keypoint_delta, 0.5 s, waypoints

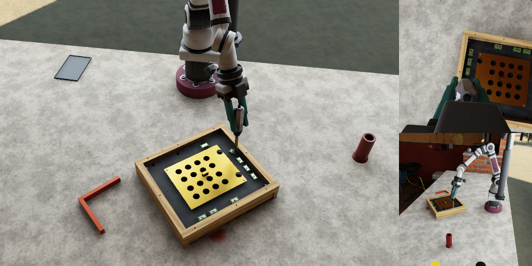R 112 792 766, 21 94 -27, -81 1 -59, 29. Camera 966, 0 73 68, 100 0 0

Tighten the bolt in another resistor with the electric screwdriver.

R500495501477501483524500518
